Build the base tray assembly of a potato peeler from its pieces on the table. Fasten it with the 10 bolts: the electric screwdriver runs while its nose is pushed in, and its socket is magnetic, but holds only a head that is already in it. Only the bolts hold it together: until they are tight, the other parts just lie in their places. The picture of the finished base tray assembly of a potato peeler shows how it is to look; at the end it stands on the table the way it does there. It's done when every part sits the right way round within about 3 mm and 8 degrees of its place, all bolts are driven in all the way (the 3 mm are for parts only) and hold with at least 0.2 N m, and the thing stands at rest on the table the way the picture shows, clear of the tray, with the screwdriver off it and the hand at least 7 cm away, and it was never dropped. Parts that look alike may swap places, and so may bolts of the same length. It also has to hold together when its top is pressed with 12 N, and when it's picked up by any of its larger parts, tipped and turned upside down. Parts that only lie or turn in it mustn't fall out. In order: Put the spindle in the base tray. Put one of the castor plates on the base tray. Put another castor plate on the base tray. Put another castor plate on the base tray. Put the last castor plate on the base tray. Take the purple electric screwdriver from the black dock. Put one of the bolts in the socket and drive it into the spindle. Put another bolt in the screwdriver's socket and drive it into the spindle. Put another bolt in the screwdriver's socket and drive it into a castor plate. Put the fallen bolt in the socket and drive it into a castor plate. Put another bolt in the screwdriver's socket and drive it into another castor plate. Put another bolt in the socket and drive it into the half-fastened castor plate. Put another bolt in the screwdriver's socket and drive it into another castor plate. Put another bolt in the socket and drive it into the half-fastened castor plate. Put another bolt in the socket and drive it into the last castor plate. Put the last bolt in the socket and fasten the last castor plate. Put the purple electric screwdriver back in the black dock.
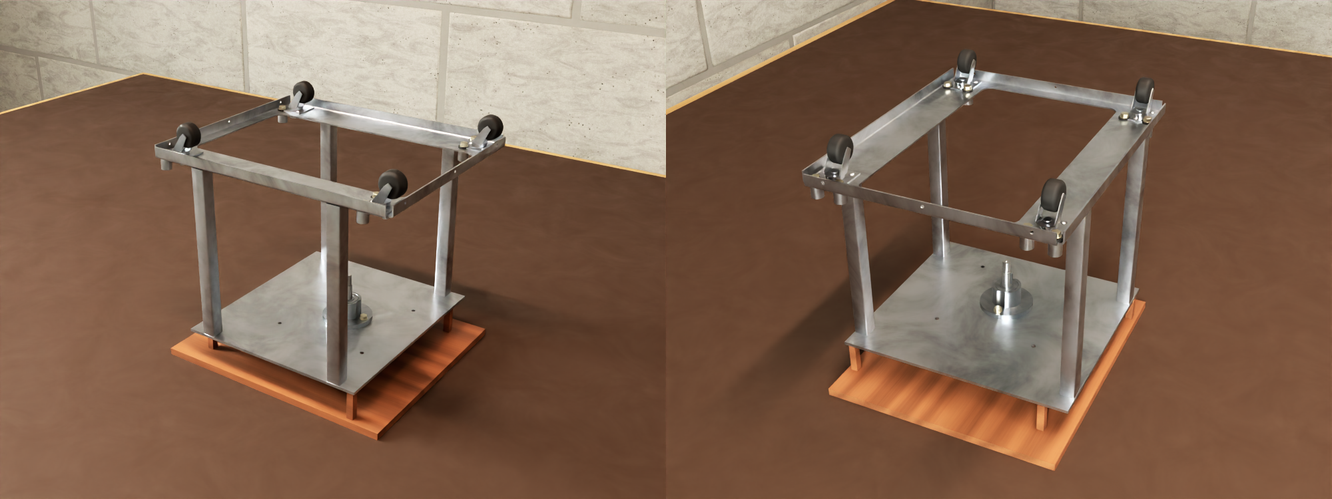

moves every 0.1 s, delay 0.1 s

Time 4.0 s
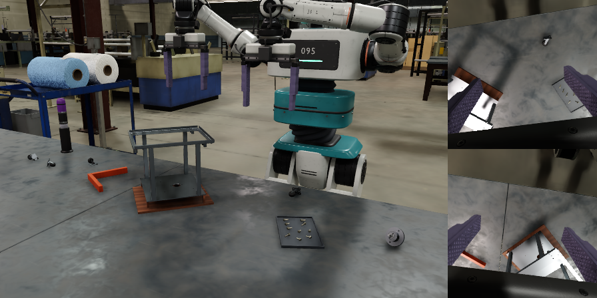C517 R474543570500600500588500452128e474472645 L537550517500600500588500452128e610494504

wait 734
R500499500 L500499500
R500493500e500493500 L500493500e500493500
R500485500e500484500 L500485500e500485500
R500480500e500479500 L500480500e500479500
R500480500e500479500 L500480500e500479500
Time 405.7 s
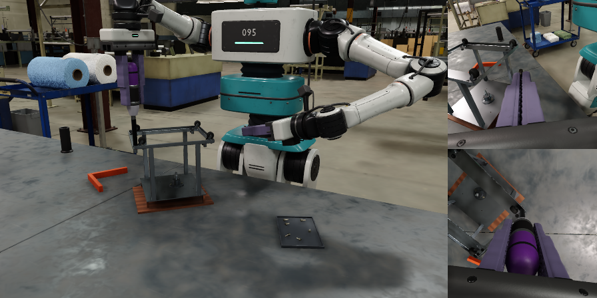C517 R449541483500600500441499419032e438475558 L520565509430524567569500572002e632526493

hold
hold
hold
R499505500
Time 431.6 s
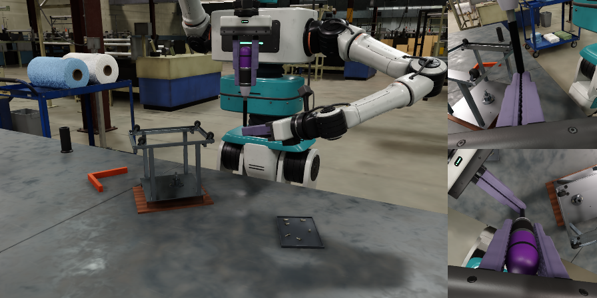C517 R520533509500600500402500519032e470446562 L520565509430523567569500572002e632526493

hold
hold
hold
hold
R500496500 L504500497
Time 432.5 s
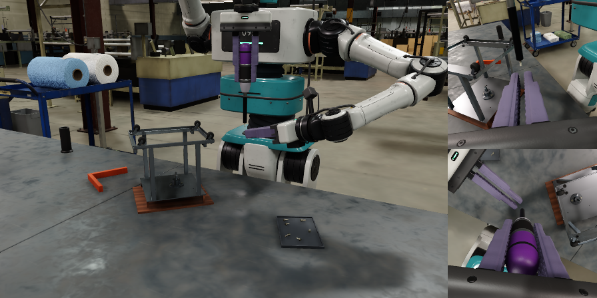C517 R519530509501600500402501519032e469445563 L523566505430524567569497573008e633525493

R474496493500497500500 L509514480513492474500
R467498490500496500500 L509517476516489468500
R462498489500495501500 L510518473518487464500e490488490
R460498489500494501500 L511519472518484462500
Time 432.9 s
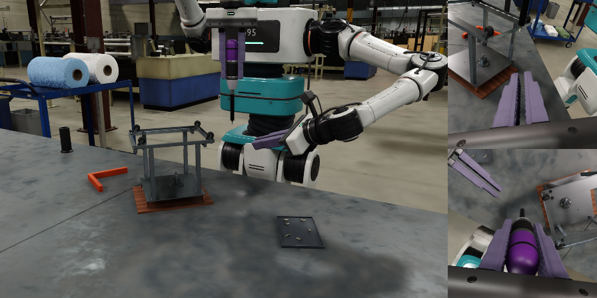C517 R509528506501600500401501514032e463447564 L528572496434537565551460576008e632522491

R459498489500494500500 L511519471516482462500
R460498489500495500500 L511519472515480463500
R461498489500495501500e485506504 L510518471514478464500
R461498488500495501500 L511518472513476465500
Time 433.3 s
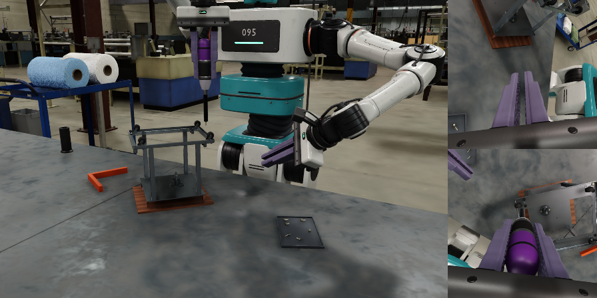C517 R491528501501600501400500505032e453451565 L533581484444556561497425566008e626518487

R460498488499495500500 L512517473512475465500
R459499489499494500500 L512517473511473466500
R459498490500494500500 L511517472509471467500
R461498489500495500500 L512518471507470468500
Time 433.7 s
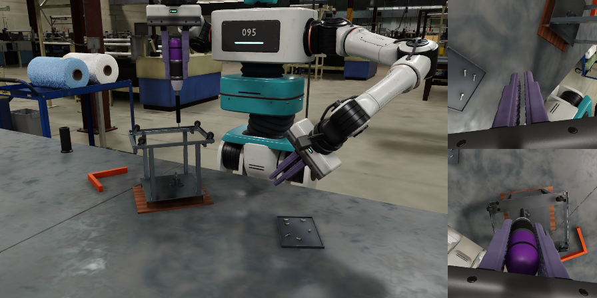C517 R473527495500600500400500497032e446455566 L538588471456572554437433538008e620514483

R462498488500495501500 L512518471506468469500e481489492
R463499488500495501500 L513518472505467470500
R466501490500496501500 L513518472503468472500
R475506493500497501500 L511516476501472476500
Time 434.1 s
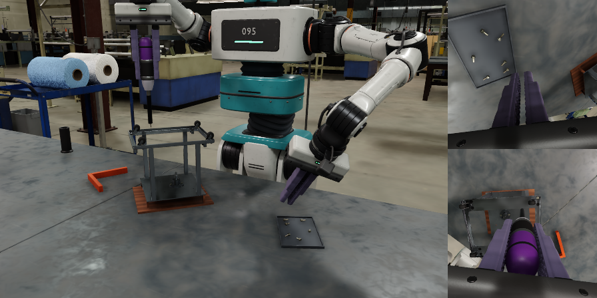C517 R456527490500600500401500488032e442460564 L544596459470584544405470492008e611510479

R484510495499497500500 L508512481500477481500
R492513498 L506515488500484488500
R497514500 L504519494500491494500
R500511500 L502517498500497497500
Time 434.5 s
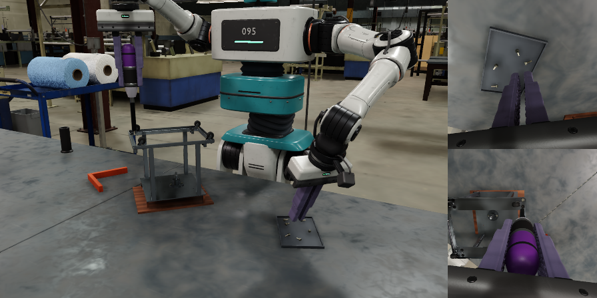C517 R447532488500600500401500484032e439464563 L548604450481591537410499457008e603512477

R501507500 L500511499
R500504500 L500507500
R500502500 L500504500
L499501500
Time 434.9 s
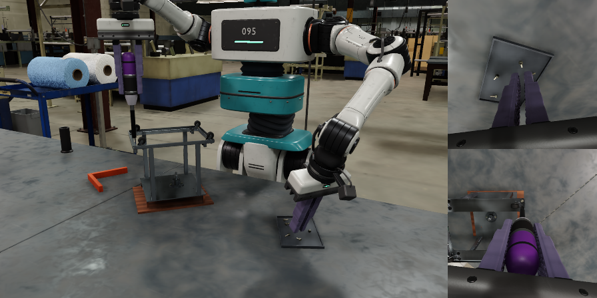C517 R447536488500600500401500485032e439465563 L548609449483591537410501456008e601514477

R501499500
L500500500
hold
hold
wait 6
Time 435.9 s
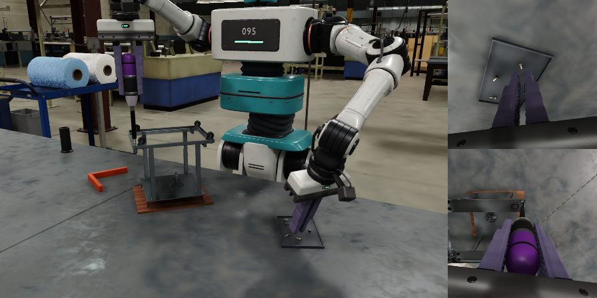C517 R447536488500600500401500485032e439465563 L548609449482591537410500456008e601514477

hold
hold
hold
hold
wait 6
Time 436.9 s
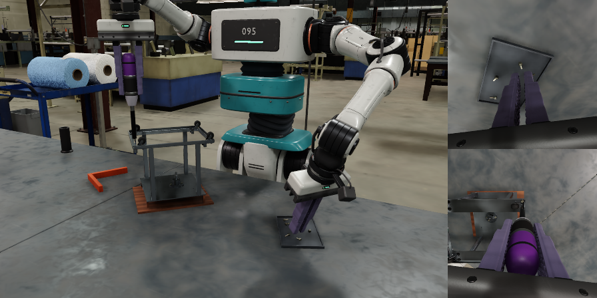C517 R447536488500600500401500485032e439465563 L548609449482591537410500456008e601514477

hold
hold
hold
hold
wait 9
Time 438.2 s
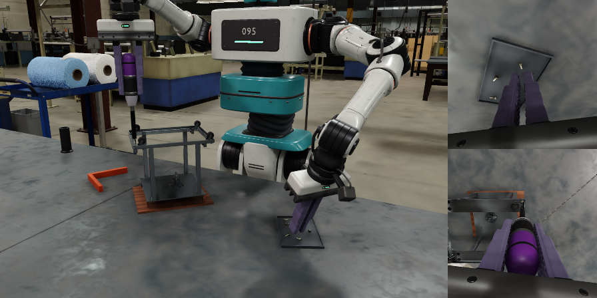C517 R447536488500600500401500485032e439465563 L548609449482591537410500456008e601514477

hold
hold
hold
hold
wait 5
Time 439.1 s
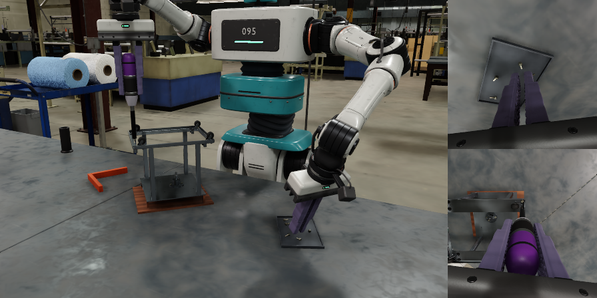C517 R447536488500600500401500485032e439465563 L548609449482591537410500456008e601514477

hold
hold
hold
hold
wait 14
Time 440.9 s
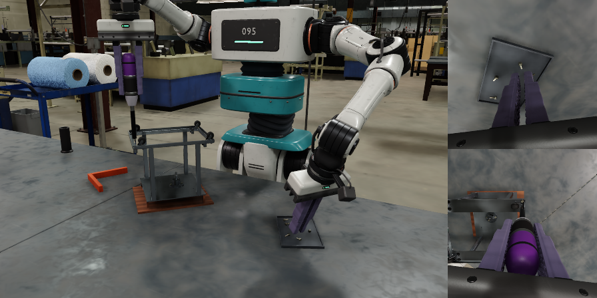C517 R447536488500600500401500485032e439465563 L548609449482591537410500456008e601514477

hold
L500501500499499499500
R500501499 L500502500496498498500
R500502499501500501500 L500504499494497497500
R501503500 L500505499493496497500
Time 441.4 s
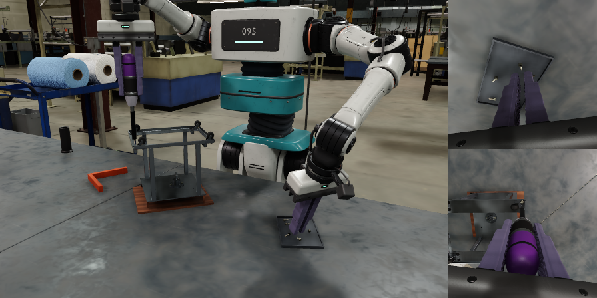C517 R447537487500600500401500485032e439466562 L548610449484593533411501454008e602513477

R500503500 L500505500494497497500
R500502500 L500505500
L500505499
R500500500 L500505500499500500500
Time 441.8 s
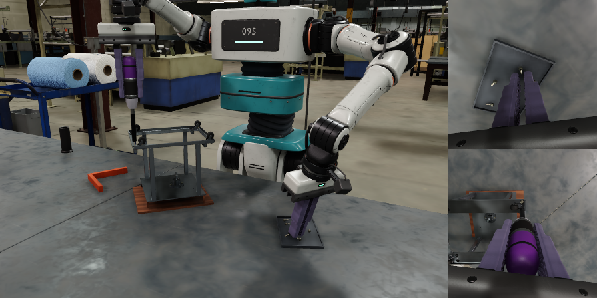C517 R447538487499600501401499485032e439466562 L548613449486595526413501451008e604511478

L500503500
hold
L500501500
L500501500500500500492
hold
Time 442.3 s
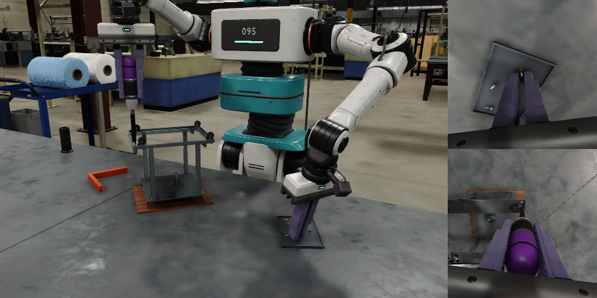C517 R447538487499600501401499485032e439466562 L548613449486596525413500451008e604512478

hold
hold
L500500501
hold
L500500500
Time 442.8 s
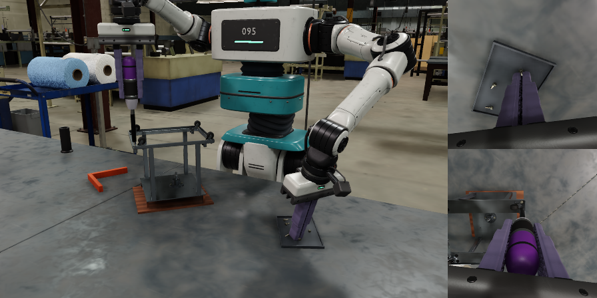C517 R447538487499600501401499485032e439466562 L548613449486596525413500451002e604512478

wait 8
R501500500
R502501500
R502501500
R501501500
R500501500
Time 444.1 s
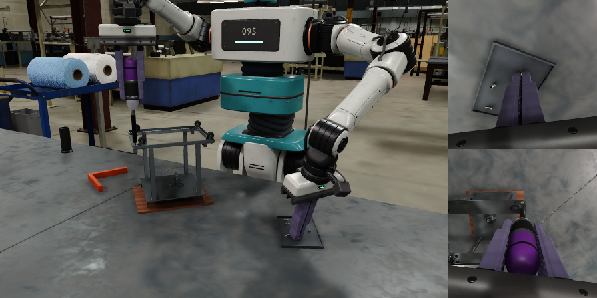C517 R448539487499600501401499485032e439466561 L548613449486596525413500451002e604512478

hold
hold
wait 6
R500500500 L500498500
R500502501499500499500 L500493499
